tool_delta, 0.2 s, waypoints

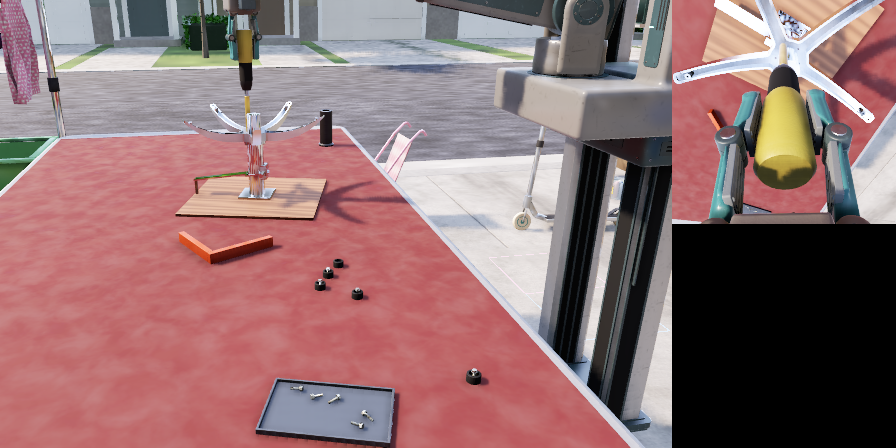R -201 127 1369, 0 100 0, 90 0 44, 34. Base. Camera 456, 0 36 93, 100 0 0

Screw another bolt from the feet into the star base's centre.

R501499447500500500486 B500500500
